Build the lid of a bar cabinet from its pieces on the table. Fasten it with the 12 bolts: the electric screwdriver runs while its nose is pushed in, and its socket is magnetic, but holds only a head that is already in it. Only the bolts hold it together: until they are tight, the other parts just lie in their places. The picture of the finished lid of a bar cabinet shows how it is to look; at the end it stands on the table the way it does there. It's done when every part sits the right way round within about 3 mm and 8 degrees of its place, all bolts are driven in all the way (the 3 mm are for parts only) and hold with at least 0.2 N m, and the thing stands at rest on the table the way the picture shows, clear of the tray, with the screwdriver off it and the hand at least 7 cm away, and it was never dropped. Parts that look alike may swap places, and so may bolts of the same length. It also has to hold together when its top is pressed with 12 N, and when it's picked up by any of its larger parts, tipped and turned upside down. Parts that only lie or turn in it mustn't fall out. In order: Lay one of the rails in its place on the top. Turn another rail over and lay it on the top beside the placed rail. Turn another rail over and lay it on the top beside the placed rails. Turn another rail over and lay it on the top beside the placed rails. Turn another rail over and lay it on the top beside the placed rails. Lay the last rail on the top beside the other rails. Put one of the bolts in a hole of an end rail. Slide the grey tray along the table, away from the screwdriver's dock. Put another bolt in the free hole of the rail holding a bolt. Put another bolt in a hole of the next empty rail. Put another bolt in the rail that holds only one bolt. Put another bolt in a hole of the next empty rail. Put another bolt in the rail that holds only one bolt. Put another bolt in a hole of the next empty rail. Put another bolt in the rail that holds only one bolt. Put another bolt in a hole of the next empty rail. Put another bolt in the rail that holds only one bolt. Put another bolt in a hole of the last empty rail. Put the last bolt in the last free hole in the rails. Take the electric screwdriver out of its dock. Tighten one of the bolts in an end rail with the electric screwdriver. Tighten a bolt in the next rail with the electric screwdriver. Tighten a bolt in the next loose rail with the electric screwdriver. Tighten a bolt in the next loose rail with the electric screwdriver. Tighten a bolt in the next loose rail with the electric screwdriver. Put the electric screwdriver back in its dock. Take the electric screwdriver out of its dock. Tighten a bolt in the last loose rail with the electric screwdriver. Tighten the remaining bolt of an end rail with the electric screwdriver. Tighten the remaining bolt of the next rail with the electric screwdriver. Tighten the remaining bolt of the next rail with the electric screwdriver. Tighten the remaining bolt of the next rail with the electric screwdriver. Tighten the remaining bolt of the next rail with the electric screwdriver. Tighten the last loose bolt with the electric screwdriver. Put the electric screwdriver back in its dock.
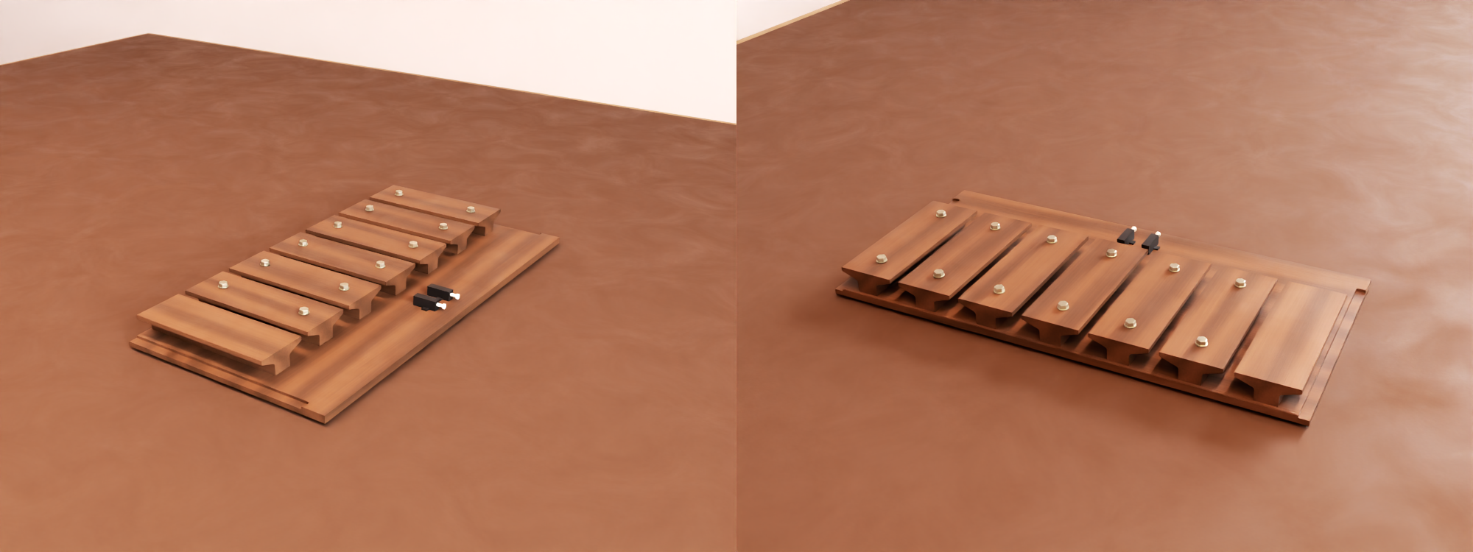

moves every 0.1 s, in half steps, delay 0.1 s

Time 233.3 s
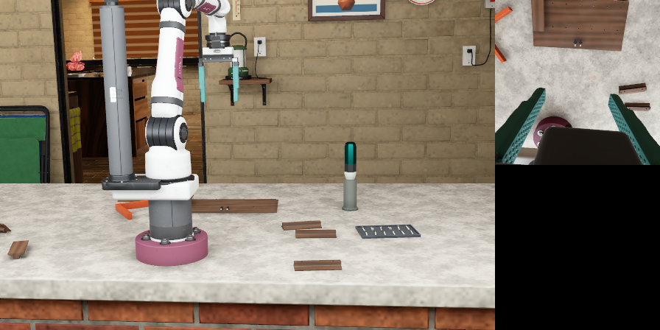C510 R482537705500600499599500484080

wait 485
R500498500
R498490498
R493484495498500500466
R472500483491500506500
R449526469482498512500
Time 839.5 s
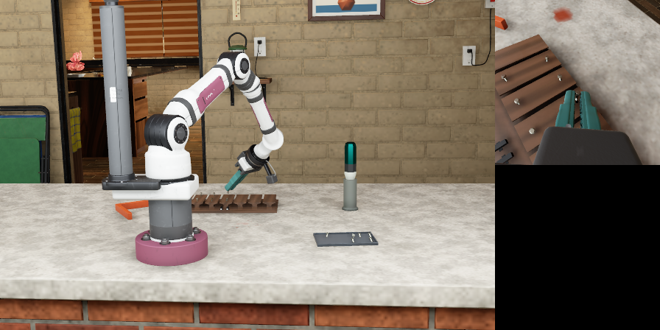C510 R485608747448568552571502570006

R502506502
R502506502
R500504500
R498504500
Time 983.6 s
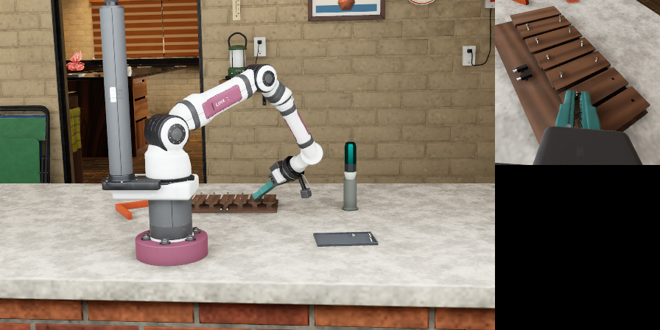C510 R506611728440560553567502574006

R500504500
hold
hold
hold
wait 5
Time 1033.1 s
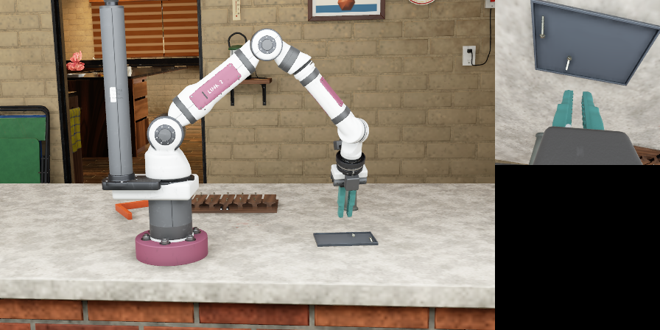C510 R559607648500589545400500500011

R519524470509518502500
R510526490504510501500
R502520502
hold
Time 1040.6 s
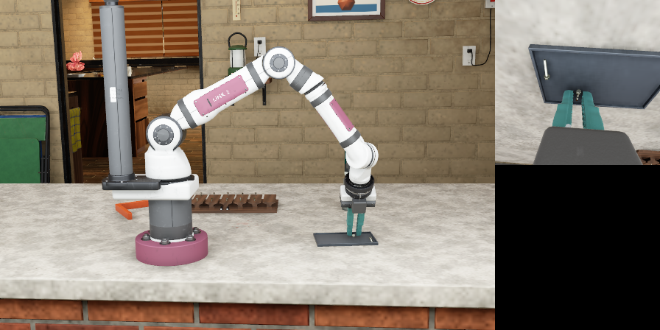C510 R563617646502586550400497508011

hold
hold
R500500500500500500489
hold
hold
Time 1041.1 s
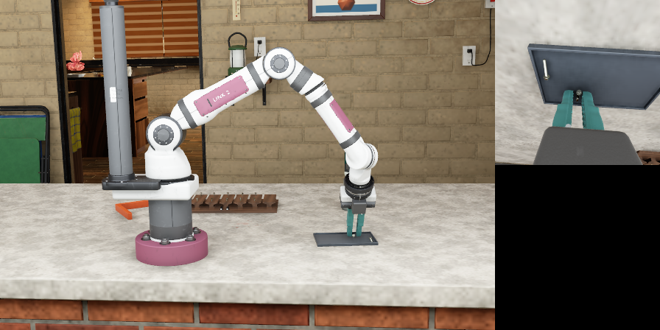C510 R563617647502586550400497508007

hold
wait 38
R500488500
R498474502
R489462516492494500500
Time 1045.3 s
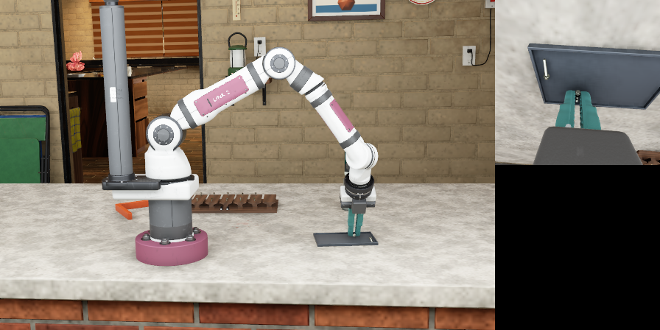C510 R563615647502586550400498508006

R480454532483488497500
R470458547477482496500
R464468556473480497500
R463478558471478496500
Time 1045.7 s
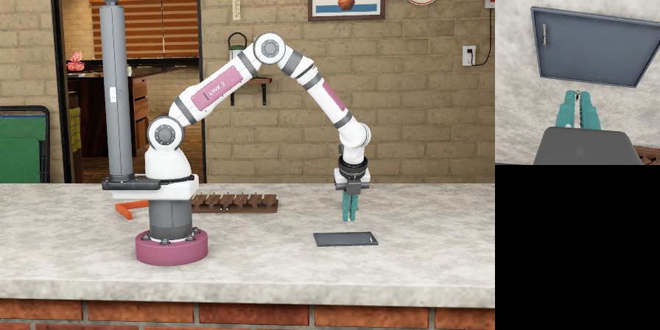C510 R558607654500592538400500499006

R463480558470478494500
R463484558472478493500
R461488559472478493500
R462492556472478491500
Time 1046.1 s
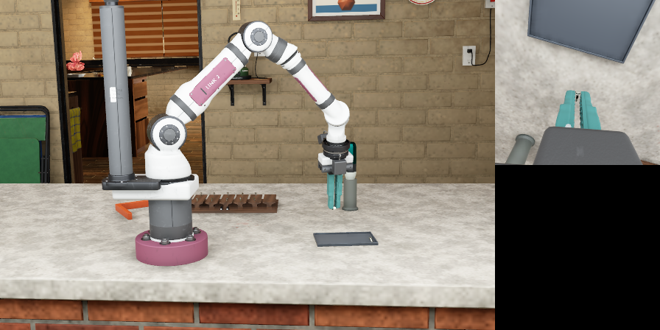C510 R550603666500599517402503482006

R464492554472480491500
R464490554473480489500
R462490556473478489500
R461494559473478489500
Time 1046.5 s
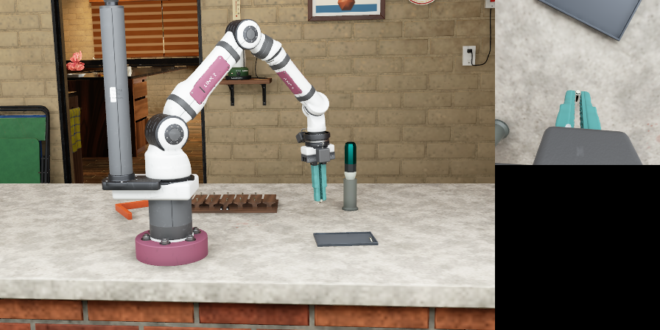C510 R543601677507600496406505466006

R461496559473480487500
R461498561475480485500
R461496561475478485500
R461496561477478484500
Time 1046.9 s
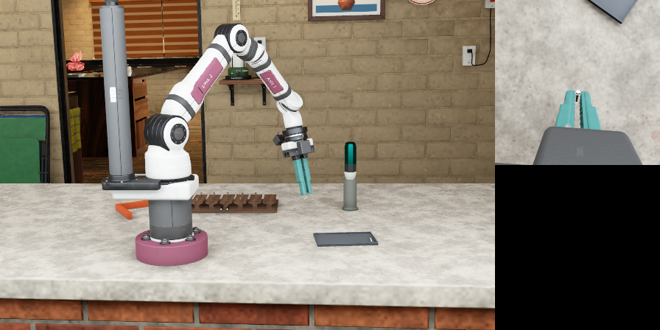C510 R535600690519596478413506451006

R461498559477478484500
R463500558477480484500
R465502558476480482500
R464504556478478480500
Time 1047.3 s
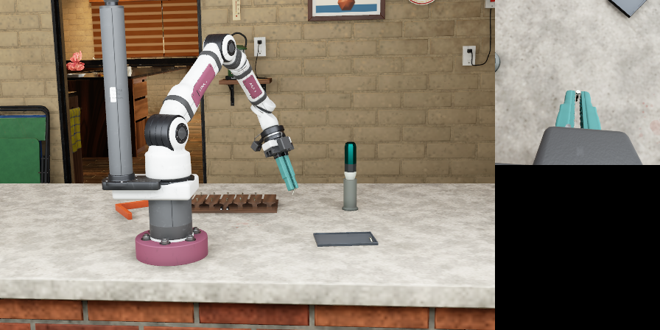C510 R527600702534587465422506437006

R464506556480478480500
R465508558480478480500
R463508558480478480500
R462512556480478480500
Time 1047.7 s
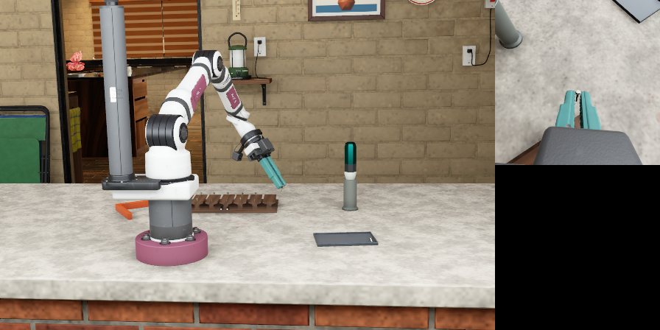C510 R520601714553574459434505425006

R465516550482480479500
R472520542486482480500
R478524535491486485500
R488526523495492493500
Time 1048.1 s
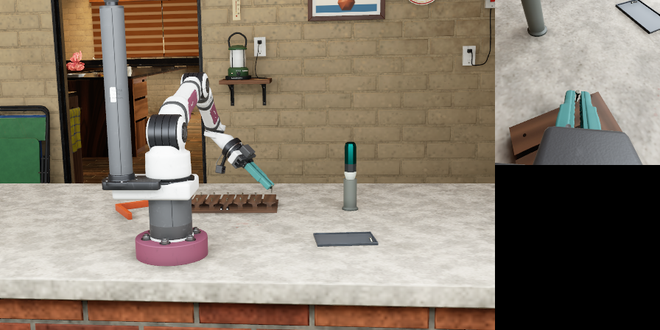C510 R513604724568560458445504416006

R496522509
R500514502
hold
hold
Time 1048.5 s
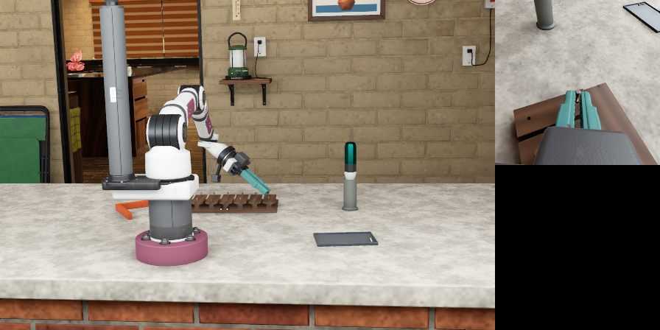C510 R512608726570558459447503415006

R500500498
hold
R500500500
hold
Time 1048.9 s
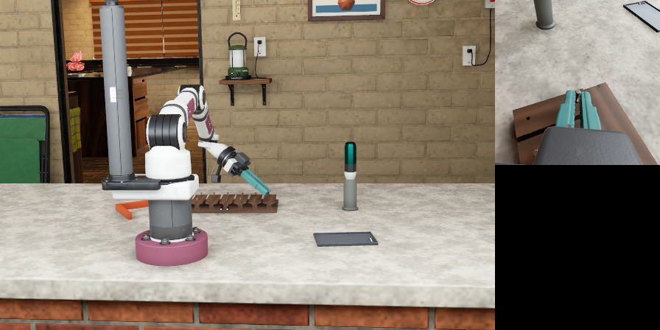C510 R512608726570559459447503415006

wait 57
R502502498
R502504498
R502504500
R500504500
R500504500
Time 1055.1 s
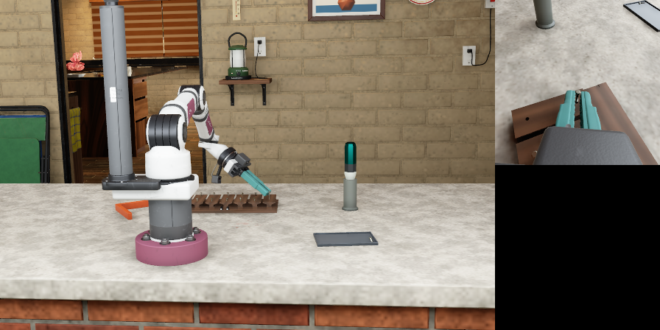C510 R513609726570558459447503415006

R500504500
R502506500
R502508502
R500508502
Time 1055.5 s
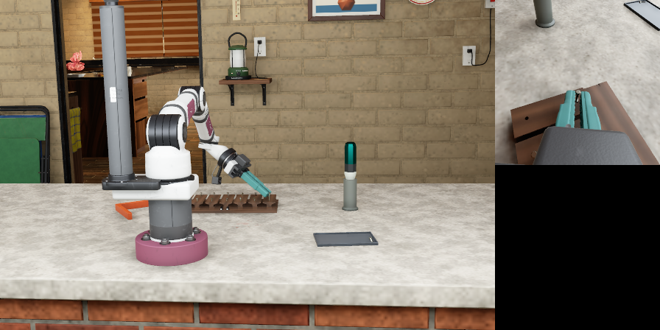C510 R513610726570558459447503415006

R500506500
R498508500
R500508498
R500504500
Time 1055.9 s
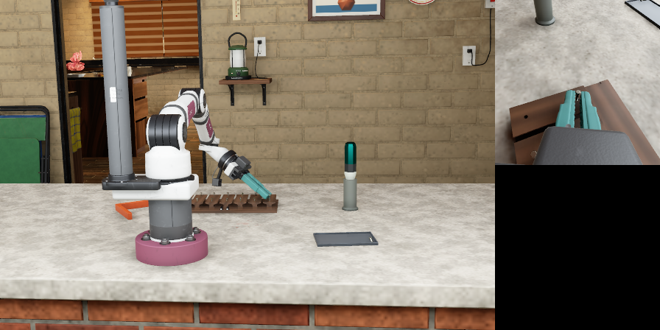C510 R513612726570558459447503415006

R500500500
hold
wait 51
R500500500500500500514
R500500500500500500504
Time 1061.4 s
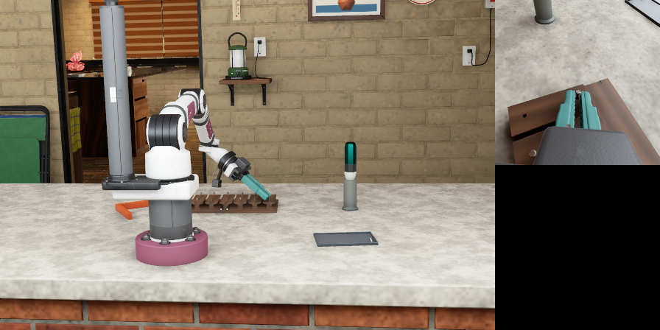C510 R513612726570559459447503415006

hold
hold
hold
R500492500
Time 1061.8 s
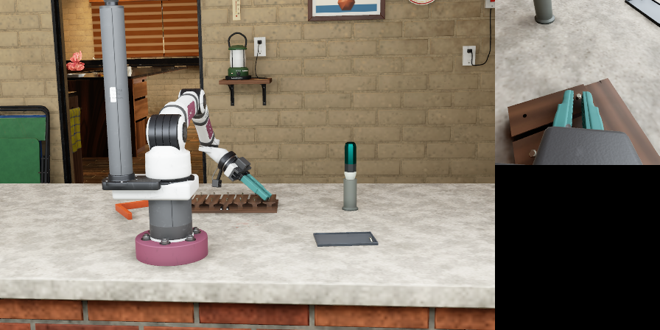C510 R513612726570559459447503415010

R500478500
R506472491495496507500
R518474478491490514500
R526480466486484521500
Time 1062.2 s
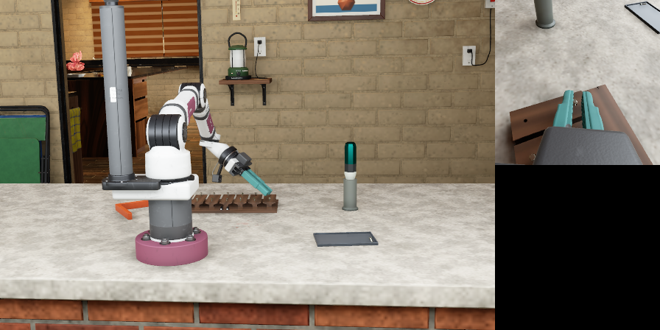C510 R515607723568561459450498413010

R530486457484482523500
R534488455483482526500
R533490453481482526500
R533492453481480528500
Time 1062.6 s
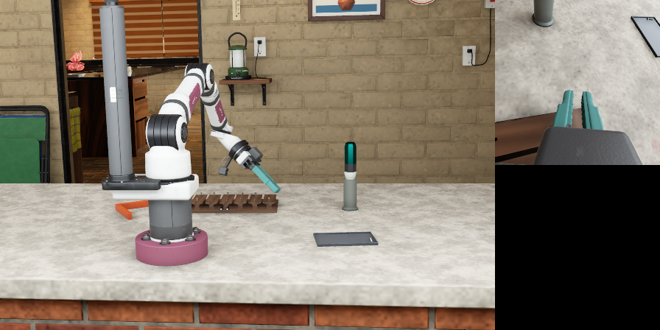C510 R521604714562568461465479409010

R532494453483480528500
R532496453483482526500
R530496453481482526500
R530496453481480526500
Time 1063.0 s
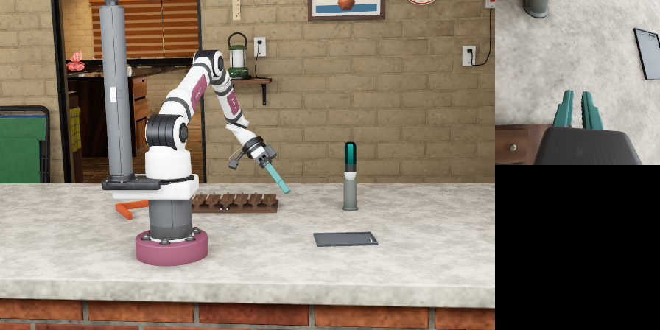C510 R528603704553575460484462409010

R532496457483480526500
R534498457483482526500
R534498455483482526500
R532498453481480526500
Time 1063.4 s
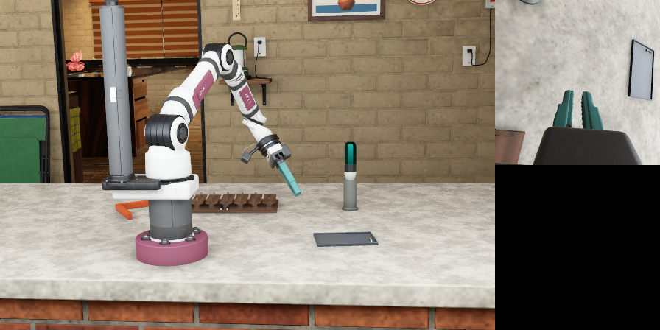C510 R535602694543580458506451413010

R532498455481480526500
R532498457481480526500
R532498455483480526500
R533500453483480526500
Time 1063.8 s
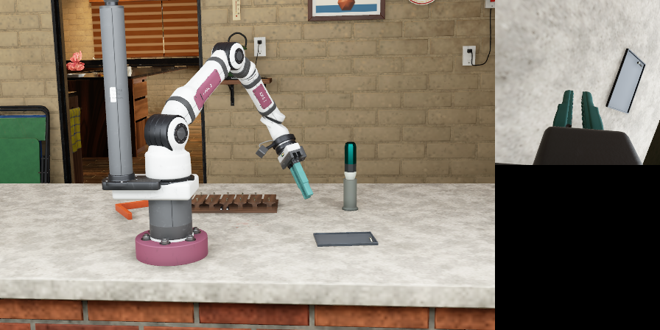C510 R542601685533582453529444423010

R533502453483480526500
R532502453481480526500
R534502455481480526500
R534502455482480524500
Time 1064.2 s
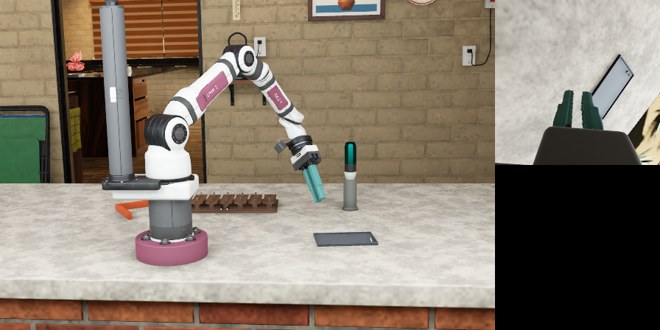C510 R550602675524581447551443436010

R532504455483480526500
R532502455481480526500
R532502455481480526500
R532502455483480526500
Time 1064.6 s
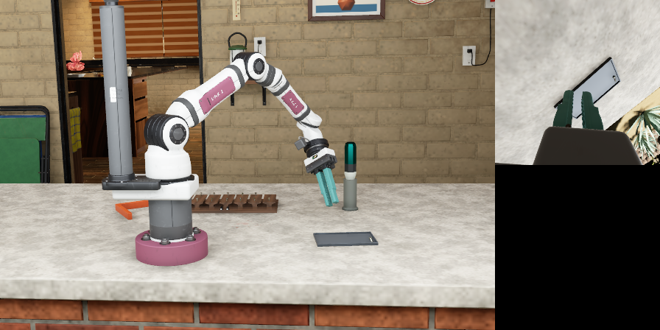C510 R557602665516578439570448451010

R534504455483480526500
R534508455480478524500
R532510457480478524500
R532510457483480526500
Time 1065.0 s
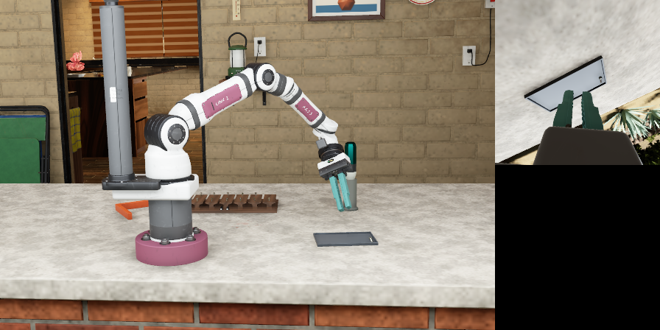C510 R564604656511572432585458469010

R534510455483480526500
R534512455483478526500
R534512455482480524500
R531514459484482522500
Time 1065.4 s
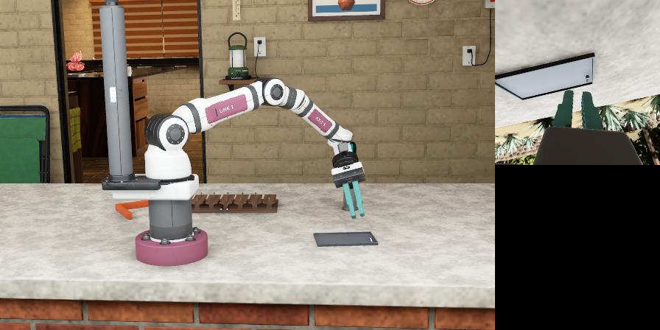C510 R571606647507566425595474486010

R526518464485484519500
R519520472491488514500
R511522482495494505500
R505516493498496500500
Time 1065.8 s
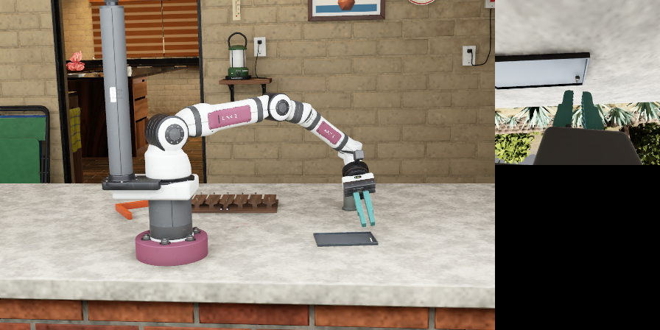C510 R575611641506561421598483495010

hold
R500502500
R500500500500500500500
hold
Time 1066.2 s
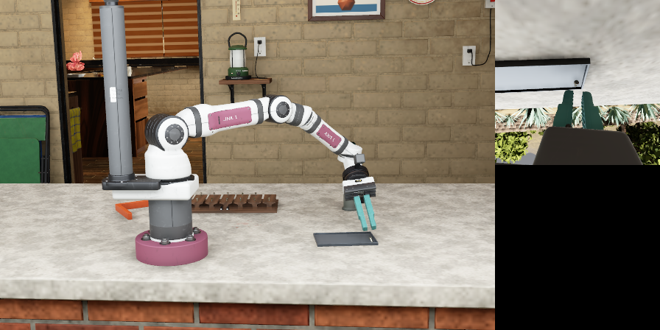C510 R575612640507561421599483496010

hold
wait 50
R499504496
R498510492
R500512490500502500500
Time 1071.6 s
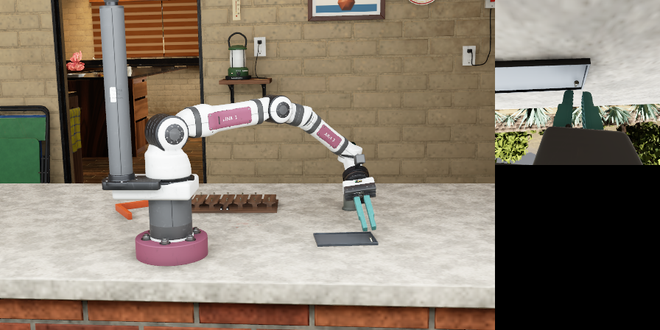C510 R575612640507561421599483496010

R500514488
R500512490
R500510492
R501510494
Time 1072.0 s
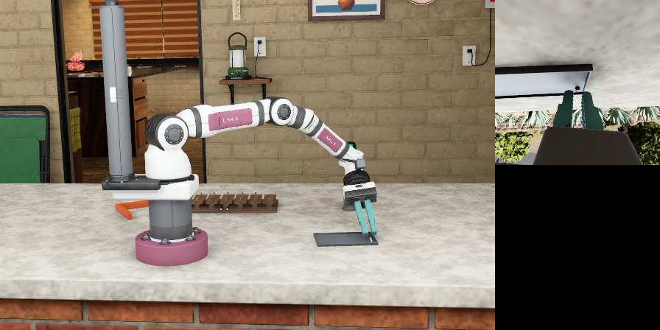C510 R575615638506561421598483495010

R501508496
R502504498
R500504498
hold
hold
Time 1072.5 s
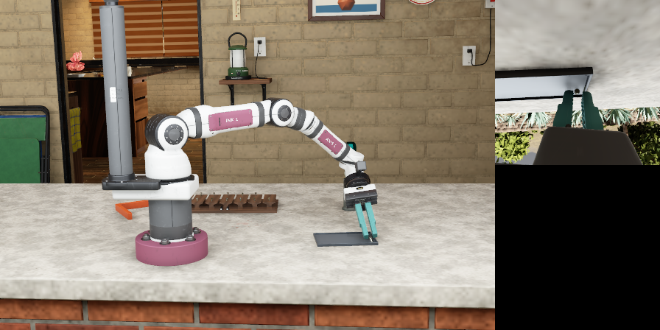C510 R575616637506560420598483495010

R500504500500500500490
hold
hold
hold
hold
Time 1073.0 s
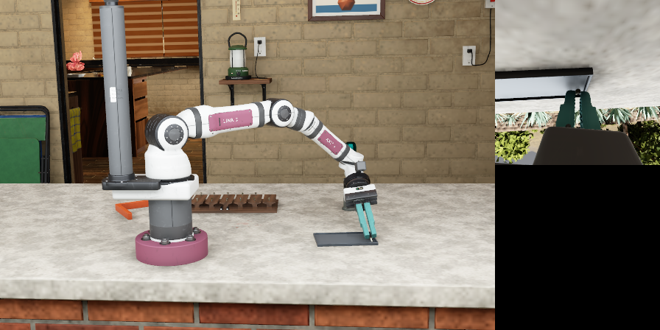C510 R575616637507560420598483495005

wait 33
R500492498502500502500
R498476500
R487460519509498502500
R474452542517496503500
R462456565525494505500
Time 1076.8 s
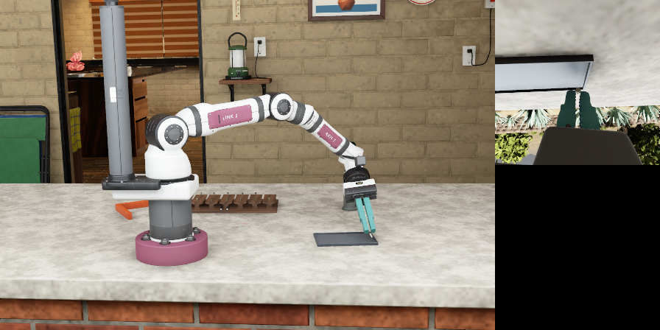C510 R573610640507564423599484496004

R453464581532492508500
R450474589536492509500
R450480589536492509500
R452484587536490509500
